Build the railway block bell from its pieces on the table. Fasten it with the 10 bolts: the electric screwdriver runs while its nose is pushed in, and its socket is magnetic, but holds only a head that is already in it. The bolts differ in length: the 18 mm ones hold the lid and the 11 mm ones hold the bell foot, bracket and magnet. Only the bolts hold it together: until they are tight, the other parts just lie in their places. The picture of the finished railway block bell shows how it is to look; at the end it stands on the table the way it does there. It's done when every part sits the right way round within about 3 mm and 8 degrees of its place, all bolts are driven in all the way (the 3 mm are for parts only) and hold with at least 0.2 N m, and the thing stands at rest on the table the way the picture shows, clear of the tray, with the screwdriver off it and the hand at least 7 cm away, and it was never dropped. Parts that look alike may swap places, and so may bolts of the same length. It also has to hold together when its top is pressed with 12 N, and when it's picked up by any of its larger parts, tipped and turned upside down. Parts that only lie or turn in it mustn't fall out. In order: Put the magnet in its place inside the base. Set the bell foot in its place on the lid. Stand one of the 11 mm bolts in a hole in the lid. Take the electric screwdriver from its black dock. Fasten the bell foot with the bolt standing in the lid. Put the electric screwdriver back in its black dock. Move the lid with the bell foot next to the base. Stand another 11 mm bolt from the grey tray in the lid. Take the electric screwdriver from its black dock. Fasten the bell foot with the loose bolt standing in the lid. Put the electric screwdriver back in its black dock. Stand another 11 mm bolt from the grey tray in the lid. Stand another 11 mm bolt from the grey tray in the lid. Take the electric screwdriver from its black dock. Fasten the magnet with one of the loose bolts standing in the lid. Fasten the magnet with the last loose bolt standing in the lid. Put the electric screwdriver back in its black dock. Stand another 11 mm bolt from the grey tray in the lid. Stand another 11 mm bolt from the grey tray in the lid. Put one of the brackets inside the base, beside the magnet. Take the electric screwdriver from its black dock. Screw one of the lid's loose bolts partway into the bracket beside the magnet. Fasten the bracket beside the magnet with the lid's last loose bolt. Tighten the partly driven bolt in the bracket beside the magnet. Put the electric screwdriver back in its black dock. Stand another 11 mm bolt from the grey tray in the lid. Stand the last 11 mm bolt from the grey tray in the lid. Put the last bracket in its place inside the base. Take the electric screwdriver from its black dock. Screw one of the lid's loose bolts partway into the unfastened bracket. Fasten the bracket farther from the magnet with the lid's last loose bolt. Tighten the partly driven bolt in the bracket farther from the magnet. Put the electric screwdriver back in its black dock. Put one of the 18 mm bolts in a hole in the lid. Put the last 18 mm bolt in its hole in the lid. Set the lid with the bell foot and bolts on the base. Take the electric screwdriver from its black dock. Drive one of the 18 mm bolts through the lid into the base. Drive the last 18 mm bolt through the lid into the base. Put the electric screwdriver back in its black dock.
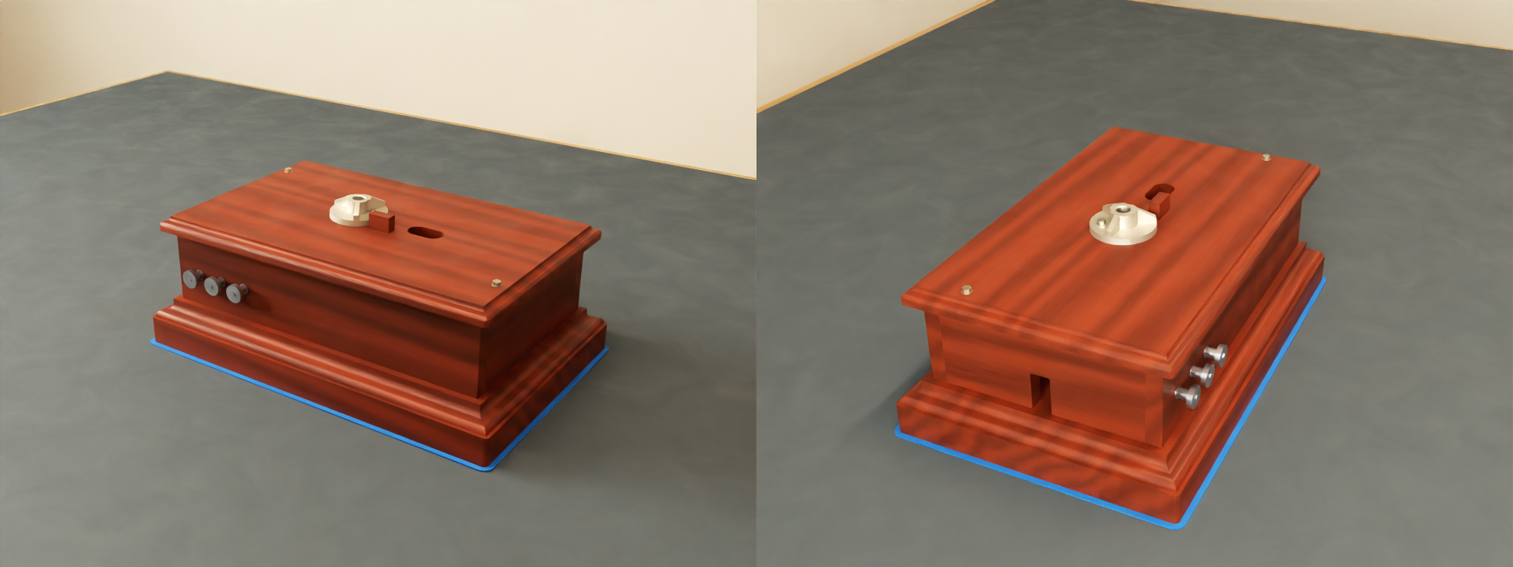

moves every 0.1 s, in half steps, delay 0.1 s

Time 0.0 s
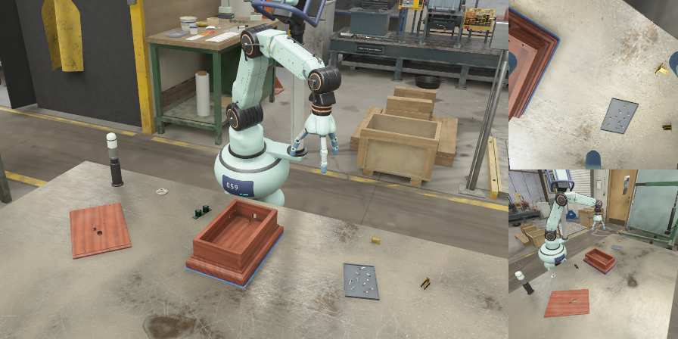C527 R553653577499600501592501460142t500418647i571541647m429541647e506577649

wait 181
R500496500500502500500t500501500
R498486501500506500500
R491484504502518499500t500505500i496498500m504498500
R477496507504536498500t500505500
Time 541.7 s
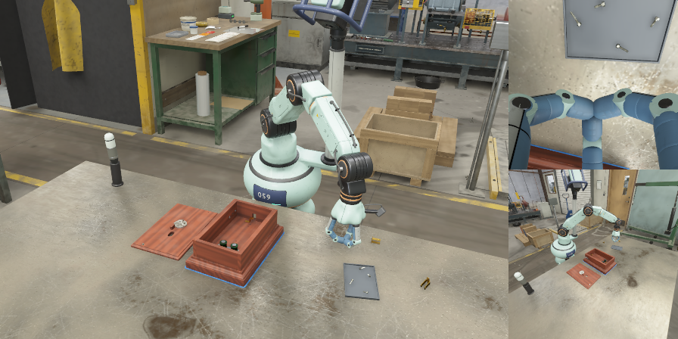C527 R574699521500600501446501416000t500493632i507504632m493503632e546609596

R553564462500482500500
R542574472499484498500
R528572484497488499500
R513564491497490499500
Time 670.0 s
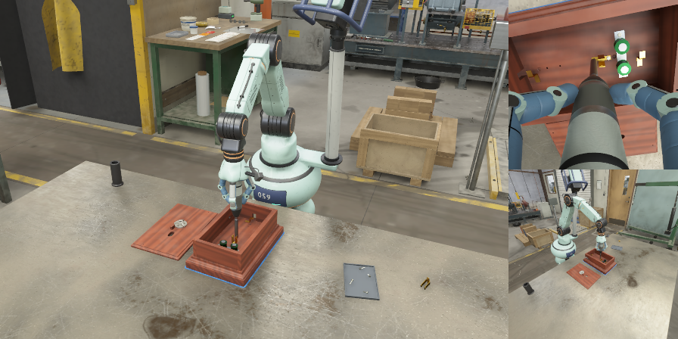C527 R489680551503600499409503459030t500476644i520513644m482509643e510579626

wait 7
R499498498
R499500498
R498502501
R499502503
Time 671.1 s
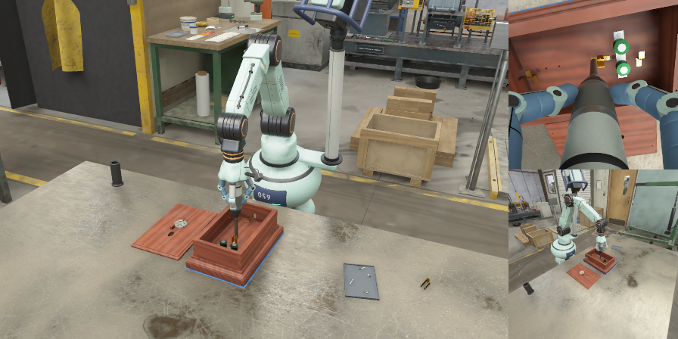C527 R489680551503600499409503459030t500476644i520513644m482509643e510579626

R501502502
R502502499
hold
R500500500
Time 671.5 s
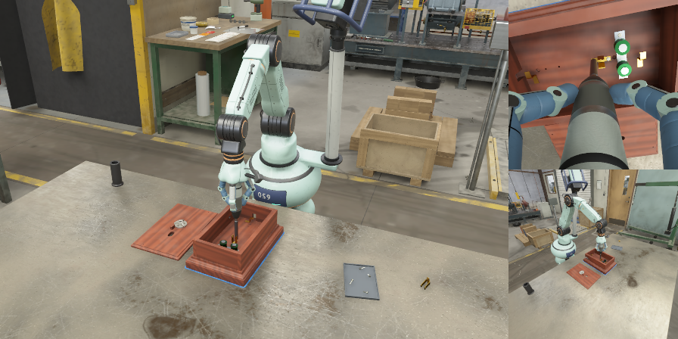C527 R489681551503600500409503459030t500476644i520513644m482509643e510580626

hold
hold
hold
R500496500
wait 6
R500500500
hold
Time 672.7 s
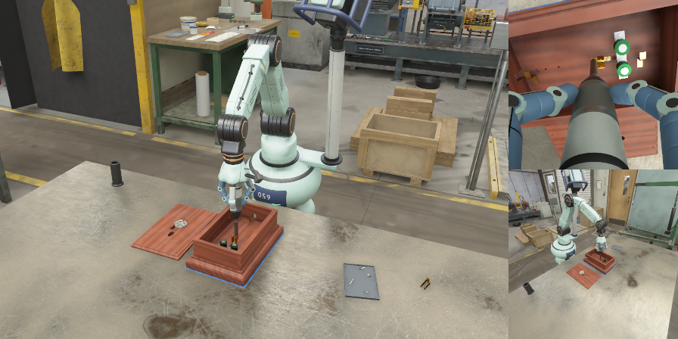C527 R489681551503600499409503459030t500476644i520513644m482509643e510580626

R498500501
R498502501
hold
hold
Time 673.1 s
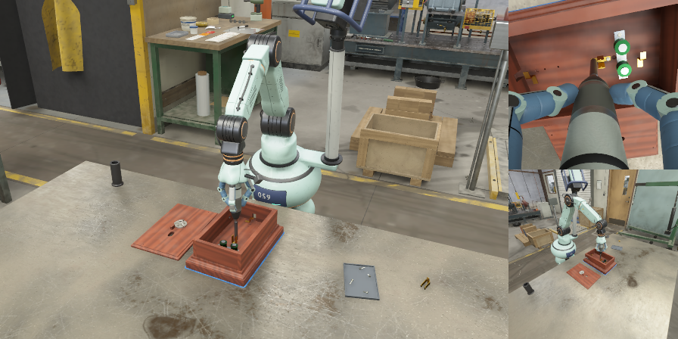C527 R489682551503600499409503459030t500476644i520513644m482509643e510580626

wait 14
R500498500
hold
hold
R498498501
R496500502
hold
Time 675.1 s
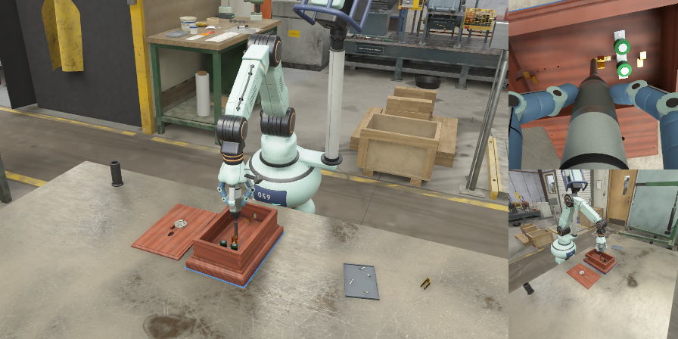C527 R488682551503600499409503459030t500476644i520513644m482509643e510580626

R500498500
hold
hold
hold
